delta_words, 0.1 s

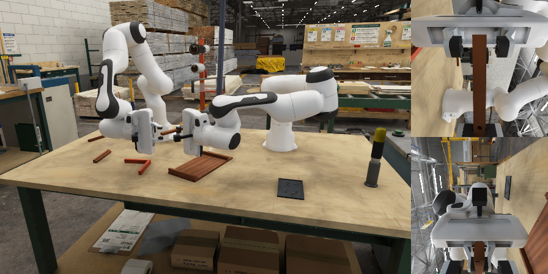R -201 349 1129, 96 0 -29, 0 100 0, 36. L -123 349 1168, -83 -1 56, 1 -100 -1, 10. Camera 538, -1 31 95, 100 2 0

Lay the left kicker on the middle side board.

R left 21 away 6 L right 0 close 10
